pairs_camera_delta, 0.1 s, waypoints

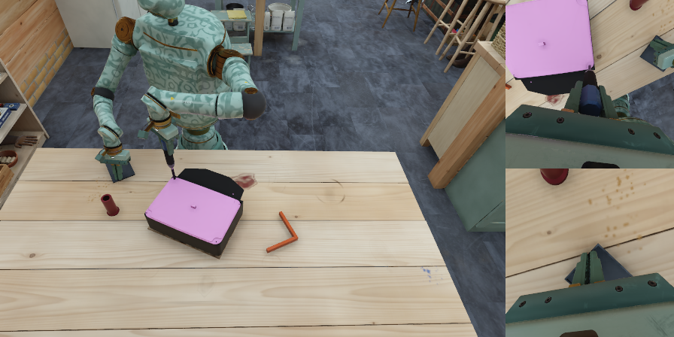R -578 34 1339, -6 86 51, -100 -7 0, 4. L -304 -70 1111, -5 66 75, -73 -54 42, 28. Base. Camera 1083, 4 -65 -76

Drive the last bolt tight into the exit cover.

R: position x=+0 y=-1 z=+0 rotation rx=-0.3 ry=+0.1 rz=-0.3 grip=+3 | L: position x=-1 y=-1 z=-1 rotation rx=-0.3 ry=-0.1 rz=+0.3 grip=-27 | base forward=+0 left=+0 turn_left=+0.0
